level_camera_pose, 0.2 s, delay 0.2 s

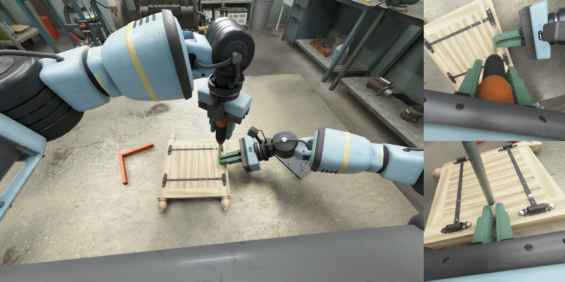R 38 468 280, -90 43 0, 0 0 100, 7. L 26 311 279, -1 100 0, 84 0 -54, 37. Base. Head -5 52. Camera 1272, 0 79 62, 100 0 0
R510617320410543500500500600007 L506578320499600500584500446037 B500500500 E500500

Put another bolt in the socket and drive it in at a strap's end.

R511617320410544500500500600009 L506576319499600500584500446000
